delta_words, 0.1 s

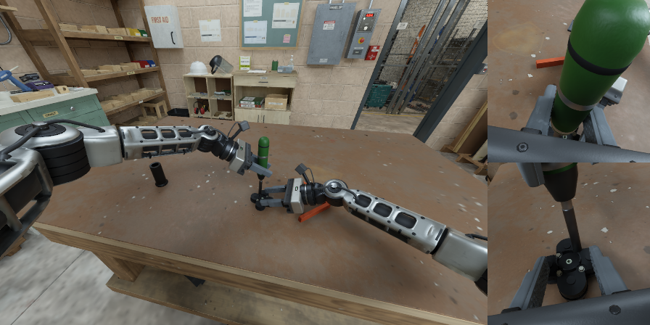R 78 411 390, -86 40 32, 34 0 94, 50. L 74 311 410, 87 50 -3, -3 0 -100, 32. Base. Camera 444, 0 57 82, 100 0 0

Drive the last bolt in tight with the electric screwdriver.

R right 1 down 14 near 2 tipnear 1 tipright 2 L down 7 away 1 tipaway 0 close 10 B500500500
